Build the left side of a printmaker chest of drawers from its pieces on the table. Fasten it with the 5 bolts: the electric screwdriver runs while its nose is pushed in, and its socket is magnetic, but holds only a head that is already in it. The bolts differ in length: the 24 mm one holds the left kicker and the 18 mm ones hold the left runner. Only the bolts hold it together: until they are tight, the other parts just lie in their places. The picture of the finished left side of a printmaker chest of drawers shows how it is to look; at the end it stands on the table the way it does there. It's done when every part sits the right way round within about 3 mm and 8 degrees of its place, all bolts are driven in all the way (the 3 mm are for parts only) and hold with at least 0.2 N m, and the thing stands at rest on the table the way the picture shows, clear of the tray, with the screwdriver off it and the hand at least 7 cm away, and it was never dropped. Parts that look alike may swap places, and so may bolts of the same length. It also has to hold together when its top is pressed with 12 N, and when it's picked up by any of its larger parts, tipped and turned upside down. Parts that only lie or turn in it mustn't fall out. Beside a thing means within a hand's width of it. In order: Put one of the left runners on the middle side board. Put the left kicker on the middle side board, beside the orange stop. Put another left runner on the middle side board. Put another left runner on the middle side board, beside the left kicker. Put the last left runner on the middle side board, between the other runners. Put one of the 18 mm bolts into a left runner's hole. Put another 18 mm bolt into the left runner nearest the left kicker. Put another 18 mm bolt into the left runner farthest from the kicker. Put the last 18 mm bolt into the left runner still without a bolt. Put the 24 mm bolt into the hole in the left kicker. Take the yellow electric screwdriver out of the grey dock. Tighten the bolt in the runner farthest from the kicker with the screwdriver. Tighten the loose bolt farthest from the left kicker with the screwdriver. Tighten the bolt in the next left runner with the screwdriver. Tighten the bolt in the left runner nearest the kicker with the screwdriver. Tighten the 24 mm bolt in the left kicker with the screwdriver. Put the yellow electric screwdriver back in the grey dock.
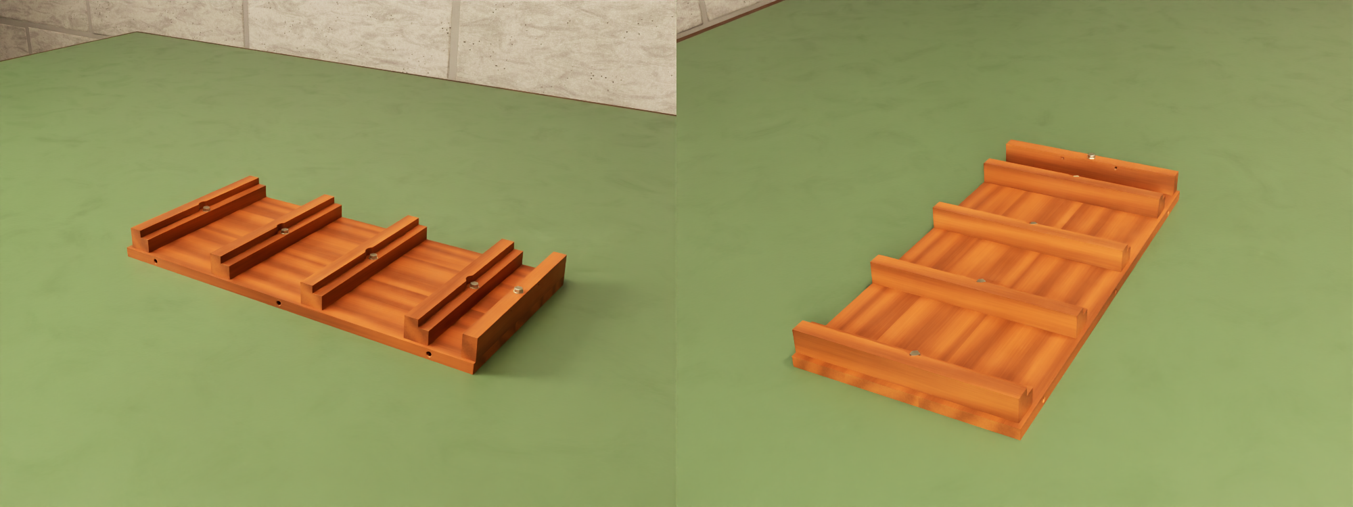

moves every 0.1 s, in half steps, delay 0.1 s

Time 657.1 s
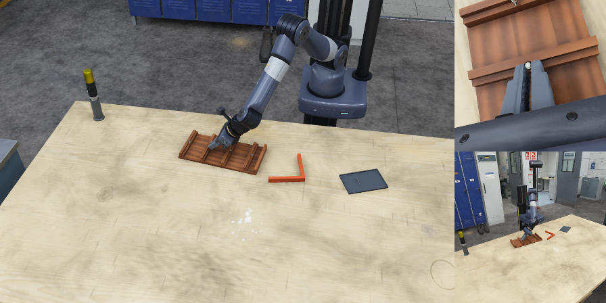C541 R476805604438576521531499595006e550699635

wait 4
R501498502498500501515
R501498502498500501505
hold
hold
hold
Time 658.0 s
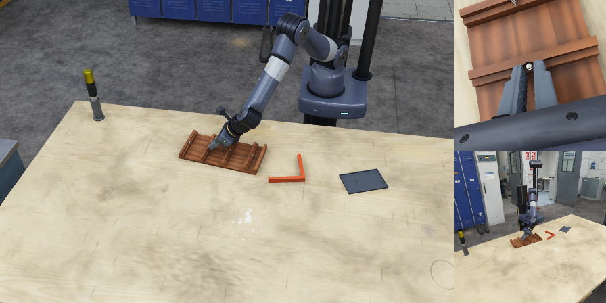C541 R476805604438576521531500595011e550699635

hold
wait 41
R503492501
R504484500
R508470498
R514458498499502498500
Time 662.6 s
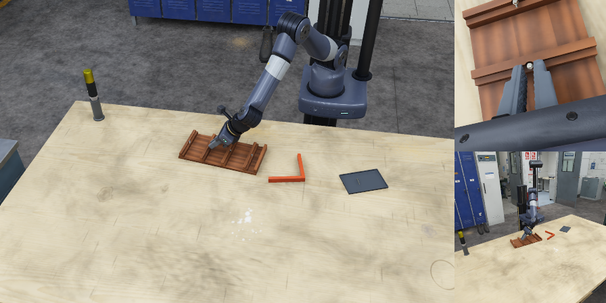C541 R476803604438576521531500595011e551698636

R531452492496510491500
R551456487491520482500
R567474477486528471500
R577494472483532464505
R580504468480534463500
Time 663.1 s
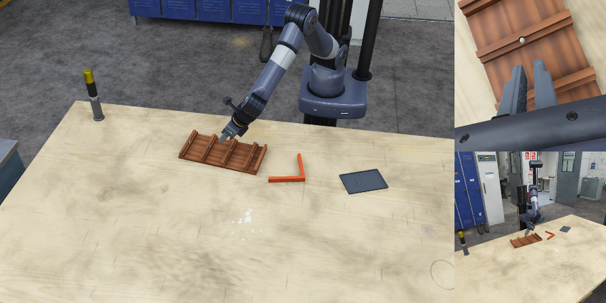C541 R488794600455586523546501589012e557692639

R581506470478534464497
R582506472475536466500
R582506472471536467500
R578508474470536470500
R578508474466538472500
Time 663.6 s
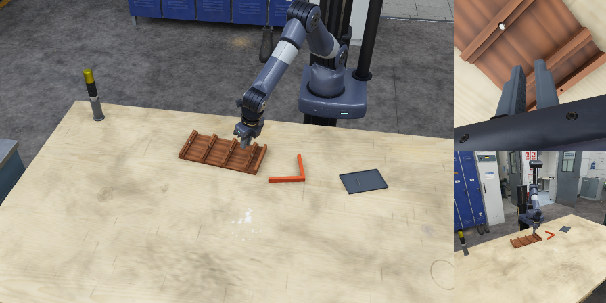C541 R510795592490599510572500569013e559689640

R578506474466536474500
R580506473465536477500
R580508473464536480500
R578508474462534481500
R573506476464534484500
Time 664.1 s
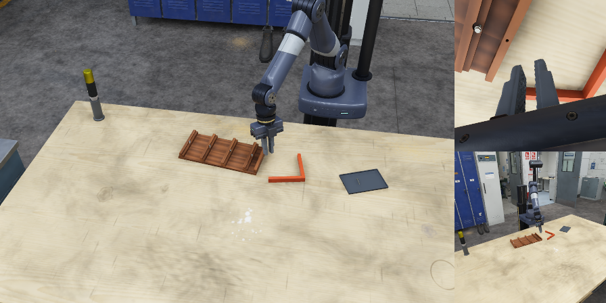C541 R530797584508598482590501544013e563683645

R567506477465532488500
R556506482470526492500
R543504488477520493500
R531502492484514494500
R521500492488510497500
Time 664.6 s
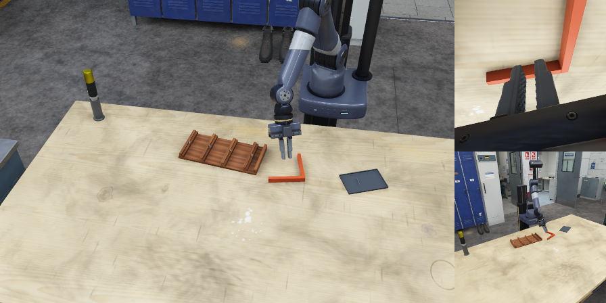C541 R547799578509586451598500518013e569679648

R512500497493506499500
R506500499497504499500
hold
hold
R499498503498500501500
